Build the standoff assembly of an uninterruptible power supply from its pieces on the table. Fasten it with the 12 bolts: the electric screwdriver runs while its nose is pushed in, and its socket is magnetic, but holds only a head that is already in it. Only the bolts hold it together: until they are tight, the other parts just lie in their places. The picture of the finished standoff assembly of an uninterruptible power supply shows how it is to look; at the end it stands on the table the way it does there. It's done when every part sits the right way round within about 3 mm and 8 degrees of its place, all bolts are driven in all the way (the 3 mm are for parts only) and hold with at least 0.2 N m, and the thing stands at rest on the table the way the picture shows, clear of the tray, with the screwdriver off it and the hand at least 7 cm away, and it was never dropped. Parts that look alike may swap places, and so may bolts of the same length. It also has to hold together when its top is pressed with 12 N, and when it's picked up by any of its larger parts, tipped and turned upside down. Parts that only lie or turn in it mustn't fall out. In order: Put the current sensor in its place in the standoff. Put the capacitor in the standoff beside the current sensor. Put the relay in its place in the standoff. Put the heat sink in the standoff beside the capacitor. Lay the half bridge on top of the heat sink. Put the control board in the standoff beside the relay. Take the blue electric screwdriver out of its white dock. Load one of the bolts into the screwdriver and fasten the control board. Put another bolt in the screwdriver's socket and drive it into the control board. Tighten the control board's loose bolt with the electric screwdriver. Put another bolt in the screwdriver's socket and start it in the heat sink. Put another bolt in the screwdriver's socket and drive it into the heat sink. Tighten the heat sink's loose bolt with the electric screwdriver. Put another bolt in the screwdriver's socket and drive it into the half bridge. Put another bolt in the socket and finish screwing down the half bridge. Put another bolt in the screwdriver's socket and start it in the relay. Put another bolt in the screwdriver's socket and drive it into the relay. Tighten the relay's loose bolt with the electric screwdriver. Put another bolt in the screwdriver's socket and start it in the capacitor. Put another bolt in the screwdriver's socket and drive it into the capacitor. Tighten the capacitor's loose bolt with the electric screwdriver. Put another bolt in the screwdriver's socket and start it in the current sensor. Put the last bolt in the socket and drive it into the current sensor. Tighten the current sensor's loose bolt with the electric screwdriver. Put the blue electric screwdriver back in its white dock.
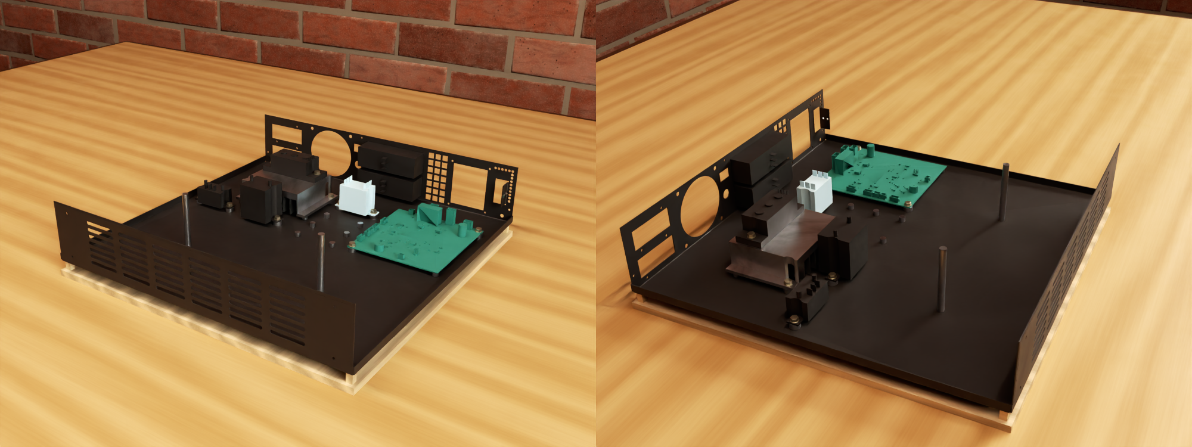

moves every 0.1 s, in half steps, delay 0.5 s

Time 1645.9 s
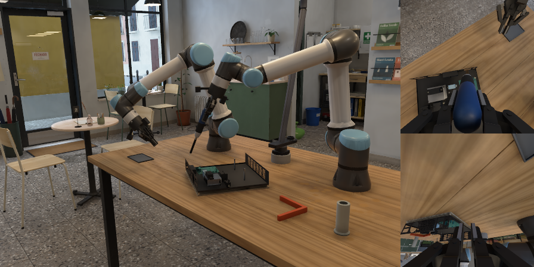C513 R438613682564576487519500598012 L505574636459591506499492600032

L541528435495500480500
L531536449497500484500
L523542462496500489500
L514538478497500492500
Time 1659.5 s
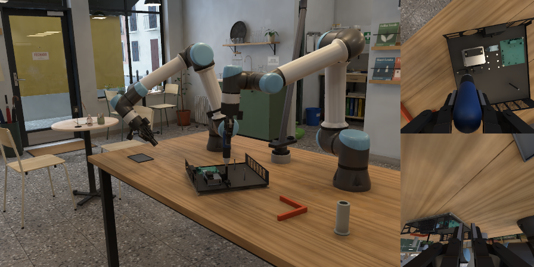C513 R438613682564576488519500598012 L526592601492600500497500600032

hold
hold
hold
hold
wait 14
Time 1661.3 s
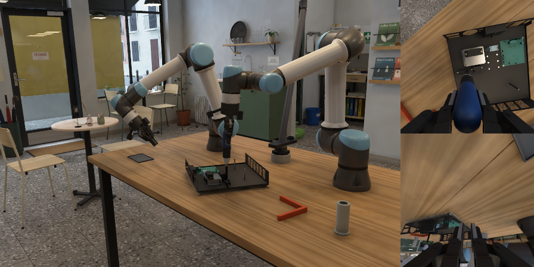C513 R438613682564576488519500598012 L526592601492600500497500600032

hold
hold
hold
hold
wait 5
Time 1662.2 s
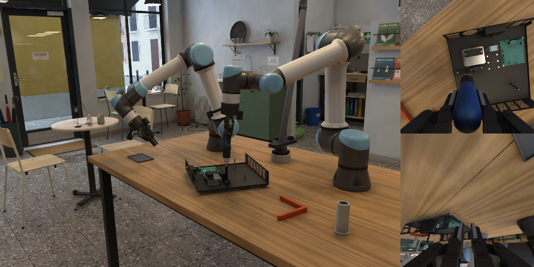C513 R438613682564576488519500598012 L526592601492600500497500600032

hold
hold
hold
hold
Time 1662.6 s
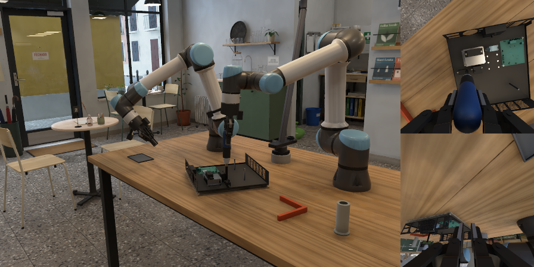C513 R438613682564576488519500598012 L526592601492600500497500600032

hold
hold
hold
hold
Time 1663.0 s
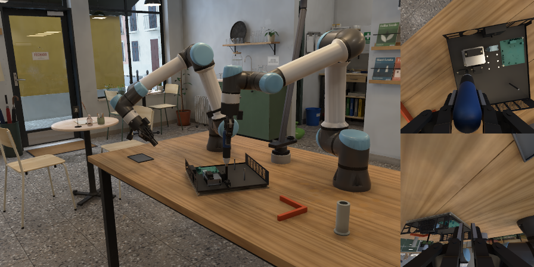C513 R438613682564576488519500598012 L526592601492600500497500600032

hold
hold
hold
hold
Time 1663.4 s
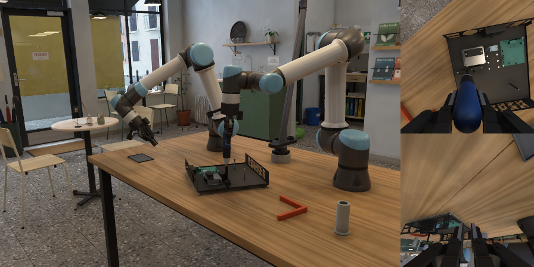C513 R438613682564576488519500598012 L526592601492600500497500600032

hold
hold
hold
hold
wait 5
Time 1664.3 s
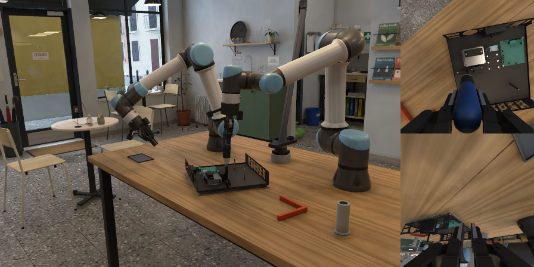C513 R438613682564576488519500598012 L526592601492600500497500600032

hold
L500502500
L500506500
L500508500
L501510502
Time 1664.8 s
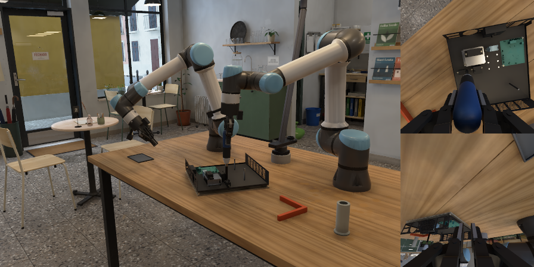C513 R438613682564576488519500598012 L526592601492600500497500600032

hold
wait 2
L500508500
hold
hold
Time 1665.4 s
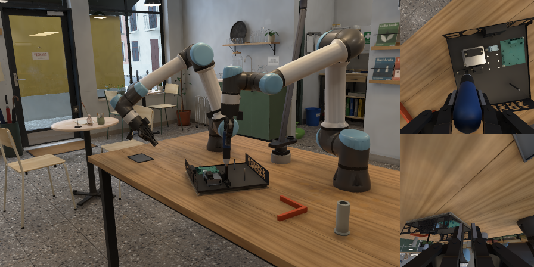C513 R438613682564576488519500598012 L526593601492600500497500600032

hold
L500508500
hold
hold
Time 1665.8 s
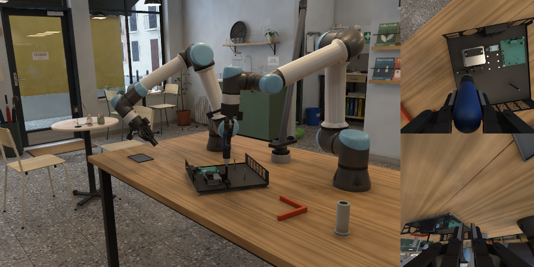C513 R438613682564576488519500598012 L526593601492600500497500600032

L500508500
hold
L502508499
hold
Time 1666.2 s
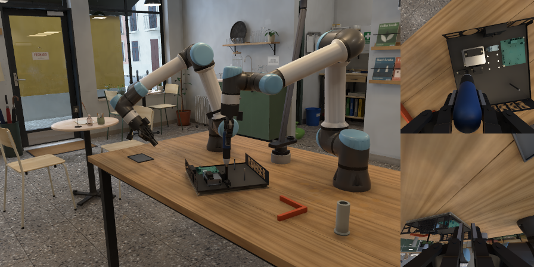C513 R438613682564576488519500598012 L526593601492600500497500600032

hold
L501508502499500498500
hold
hold
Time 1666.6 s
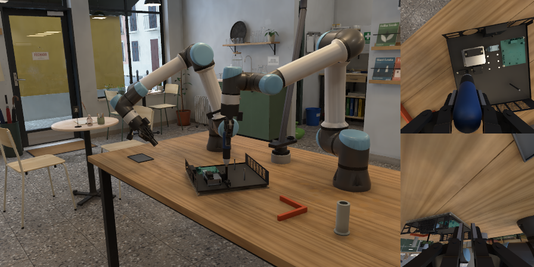C513 R438613682564576488519500598012 L526593601492600500497500600032

hold
hold
hold
hold
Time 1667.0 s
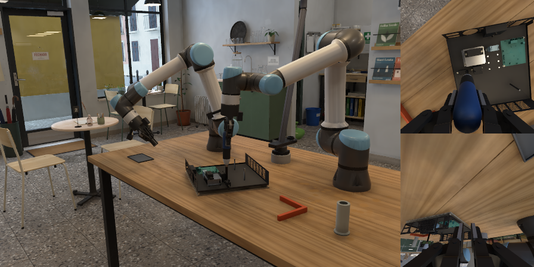C513 R438613682564576488519500598012 L526593601492600500497500600032

hold
hold
hold
hold
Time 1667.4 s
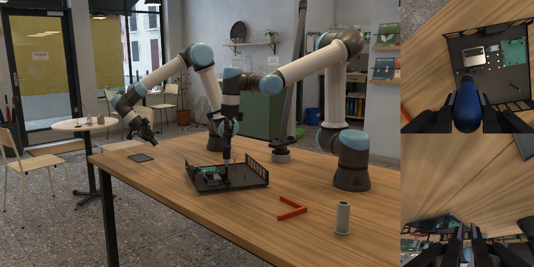C513 R438613682564576488519500598012 L526594601492600500497500600032

L500508500
hold
L502508499
hold
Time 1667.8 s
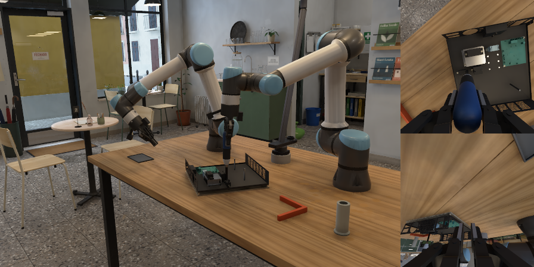C513 R438613682564576488519500598012 L526594601492600500497500600032

hold
hold
hold
L500508500
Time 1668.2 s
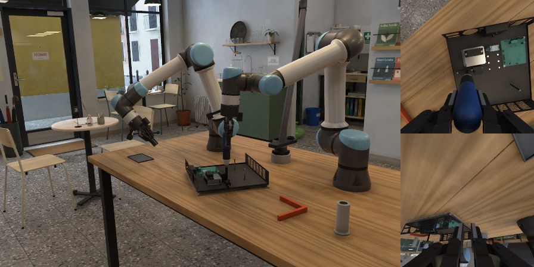C513 R438613682564576488519500598012 L526594601492600500497500600032

hold
hold
hold
hold
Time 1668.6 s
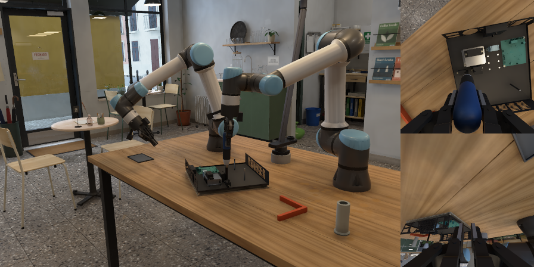C513 R438613682564576488519500598012 L526594601492600500497500600032

hold
hold
hold
hold
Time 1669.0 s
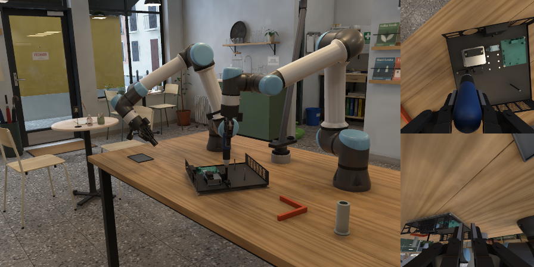C513 R438613682564576488519500598012 L526594601492600500497500600032

hold
hold
hold
hold
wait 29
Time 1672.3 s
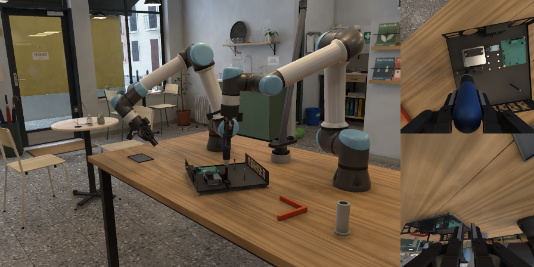C513 R438613682564576488519500598012 L526594601492600500497500600032

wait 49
L502504499
L503496501
L503488501
L501480502
L500466500
L500458494
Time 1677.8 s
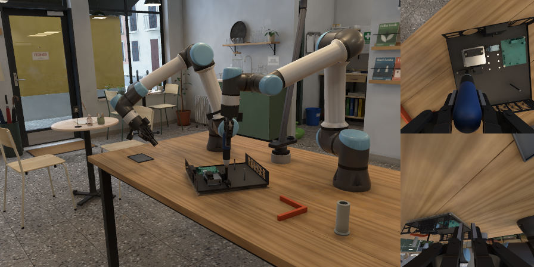C513 R438613682564576488519500598012 L526594601492600500497500600032

L502460487
L504470475
L507488466
L506508462
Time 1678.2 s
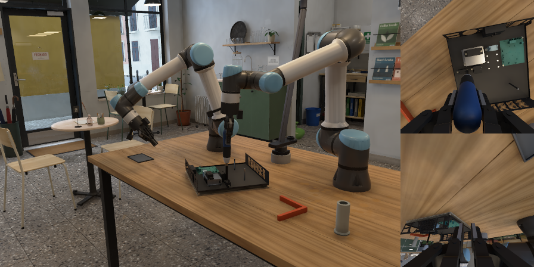C513 R438613682564576488519500598012 L527591601492600500497500600032

L505522466
L505528477
L502524487
L501518496
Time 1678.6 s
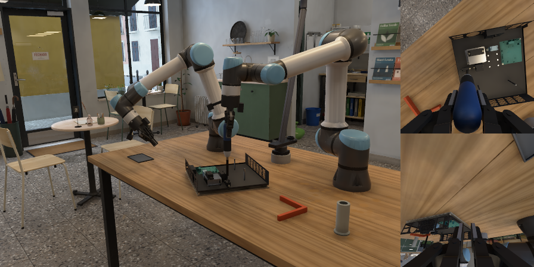C513 R438613682564576488519500598012 L527584597492600500497500600032

L500510500
hold
hold
hold
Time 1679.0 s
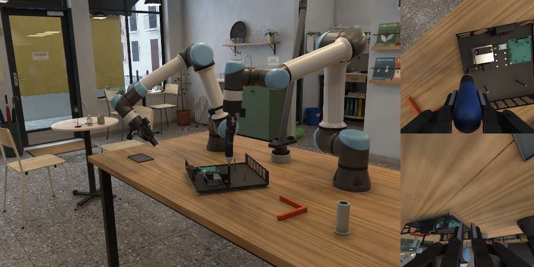C513 R438613682564576487519500598012 L528589591493600500497500600032

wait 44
L499500503
L498504505
L499506503
L500504500
L501502502
